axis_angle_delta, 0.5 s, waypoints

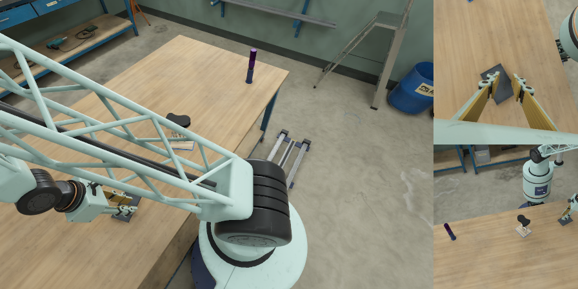R 456 120 46, -12 -32 -94, -94 35 0, 38. Base. Camera 19 149 825, 31 -49 -81, -84 -54 0

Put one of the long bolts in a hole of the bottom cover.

position: 0.1 0.1 -1.9; rotation: 0.01 -0.03 1.00 0.5; gripper: 1.0
